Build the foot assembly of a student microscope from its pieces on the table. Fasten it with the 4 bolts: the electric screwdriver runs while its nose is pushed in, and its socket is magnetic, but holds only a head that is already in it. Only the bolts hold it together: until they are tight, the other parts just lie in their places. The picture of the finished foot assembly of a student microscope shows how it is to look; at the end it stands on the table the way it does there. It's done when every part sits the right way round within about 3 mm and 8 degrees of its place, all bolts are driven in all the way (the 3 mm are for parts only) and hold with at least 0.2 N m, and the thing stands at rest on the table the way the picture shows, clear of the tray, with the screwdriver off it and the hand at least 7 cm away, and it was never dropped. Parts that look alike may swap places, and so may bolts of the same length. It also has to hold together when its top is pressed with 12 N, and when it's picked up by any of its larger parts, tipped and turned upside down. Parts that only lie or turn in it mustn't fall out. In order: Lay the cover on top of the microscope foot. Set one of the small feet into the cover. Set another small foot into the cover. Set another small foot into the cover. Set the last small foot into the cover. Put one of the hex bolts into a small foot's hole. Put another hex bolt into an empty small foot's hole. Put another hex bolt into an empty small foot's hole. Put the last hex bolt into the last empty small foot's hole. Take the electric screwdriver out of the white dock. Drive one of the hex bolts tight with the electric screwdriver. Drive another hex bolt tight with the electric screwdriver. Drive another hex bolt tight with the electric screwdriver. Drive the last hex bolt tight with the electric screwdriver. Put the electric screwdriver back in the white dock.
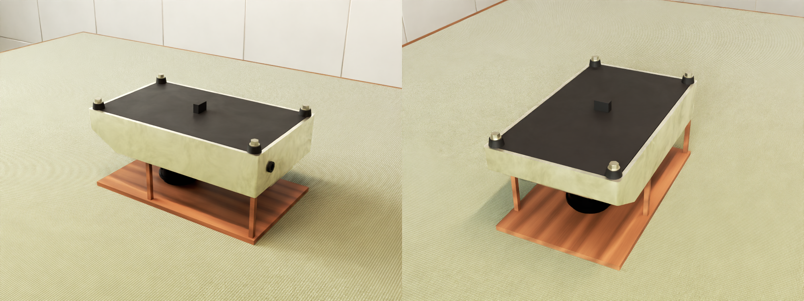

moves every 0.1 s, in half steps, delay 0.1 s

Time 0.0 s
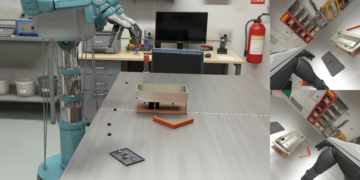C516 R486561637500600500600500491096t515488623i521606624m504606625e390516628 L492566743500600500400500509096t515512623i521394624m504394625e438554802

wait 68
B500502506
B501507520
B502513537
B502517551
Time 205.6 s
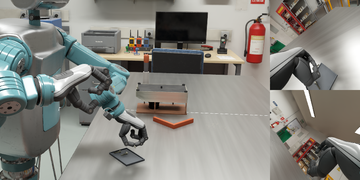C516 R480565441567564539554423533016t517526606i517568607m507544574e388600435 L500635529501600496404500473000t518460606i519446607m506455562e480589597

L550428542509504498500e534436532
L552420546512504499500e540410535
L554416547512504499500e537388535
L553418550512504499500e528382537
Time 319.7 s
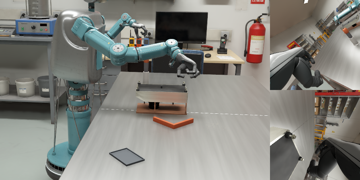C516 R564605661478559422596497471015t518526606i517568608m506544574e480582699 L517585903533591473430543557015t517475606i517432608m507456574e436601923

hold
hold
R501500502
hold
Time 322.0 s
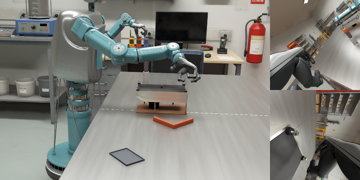C516 R564609657476559423595498469015t518526606i517568608m506544574e480583700 L517585903533591473430543557015t517475606i517432608m507456574e436601923

R493538485
R495528486
R493520485
R496512485
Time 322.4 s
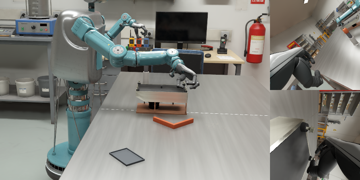C516 R563616654476559423595498469015t518526606i517568608m506544574e479585700 L517585903533591473430543557015t517475606i517432608m507456574e436601923

R496506488t500504500i501496500
R497502492t500505500i501495500
hold
R502500499i500495500
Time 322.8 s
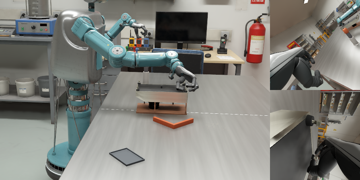C516 R562618652476559423595498469011t518529606i518565608m506544574e478586699 L517585903533591473430543557015t517475606i517432608m507456574e436601923

Ri500495500
Rt500501500i500495500
Rt500502500i501495500
R500498500t500503500i501495500
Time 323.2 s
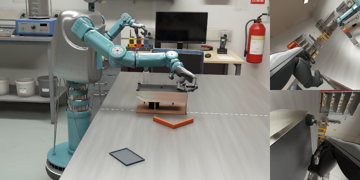C516 R562618652476559423595498469005t518532606i518560608m506544574e478586699 L517585903533591473430543557015t517475606i517432608m507456574e436601923

Rt500504500i501495500
R500498500t500500499i500499499
Rt500502498i500497497m500500498
Rt501503497i501496496m500500497
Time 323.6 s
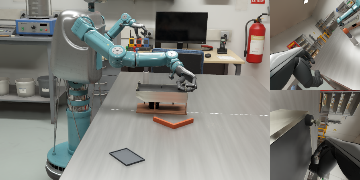C516 R562618652476559423595498469003t517533607i519557609m506544574e478585699 L517585903533591473430543557015t517475606i517432608m507456574e436601923

Ri501497498
Rt501504498i501495498m500500497
Rm500500497
Rm500500497
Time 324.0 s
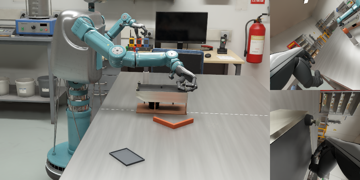C516 R562618652476559423595498469002t518534606i519558608m506544571e478585699 L517585903533591473430543557015t517475606i517432608m507456574e436601923

R500500497m500500497
Rm500500497
R499502498m500500497
R500504500t500503499i501496498
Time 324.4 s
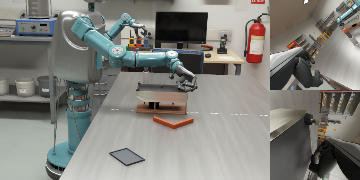C516 R562618651476559423595498469002t518534606i519557608m506544567e478585699 L517585903533591473430543557015t517475606i517432608m507456574e436601923

Rt500501499i500498499m500500501
Rt500499500i500501500
Rt501498500
Rt501497501i500502500
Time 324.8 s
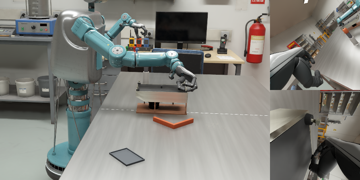C516 R562618651476559423595498469002t517534606i518558608m506544567e478585699 L517585903533590473430543557015t517475606i517432608m507456574e436601923

Rt501497500i500503500
Rt499495500i499506500m500500501
Rt499494500i499509500m500500504
Rt499496500i499507499m500500505
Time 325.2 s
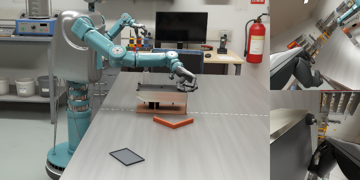C516 R562618651476559423595498469008t518530606i518561608m506544567e478585699 L517585903533591473430543557015t517475606i517432608m507456574e436601923

Rm500500505
R500498503
R504492512m500500502
R507484520
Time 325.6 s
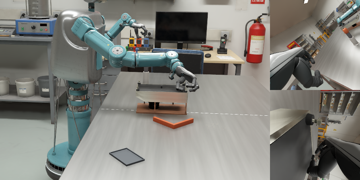C516 R562618652476559423595498469015t517526606i517568607m506544573e478586699 L517585903533591473430543557015t517475606i517432608m507456574e436601923

R507472525
R504462525
R503458520
R504462515
